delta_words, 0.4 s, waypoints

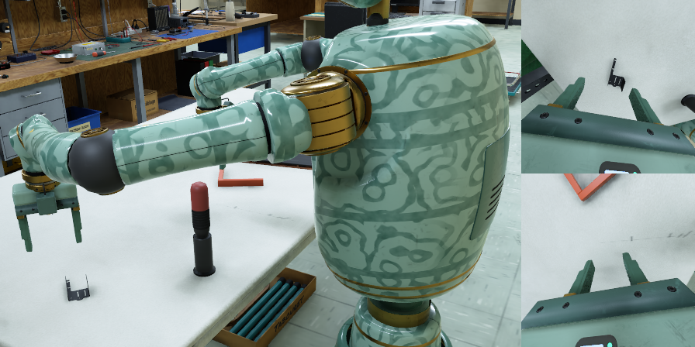R -138 528 1349, -2 100 0, 94 2 -33, 52. L -415 529 949, -1 100 1, 93 1 36, 81. Base. Camera 648, -1 38 92, 100 2 0

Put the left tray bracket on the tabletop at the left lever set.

R away 1 tipaway 0 L away 1 tipaway 0 B500506500
